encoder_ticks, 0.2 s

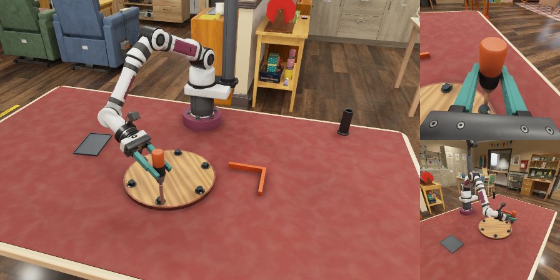R joints 19 57 80 56 82 22, 551 47 147, 40 83 -38, 90 -44 0, 34. Camera 1225 368 724, -81 -22 -54, -27 96 1
2265,2701,2964,2687,2983,2296,34

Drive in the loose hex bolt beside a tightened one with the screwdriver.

2262,2701,2960,2686,2976,2304,25
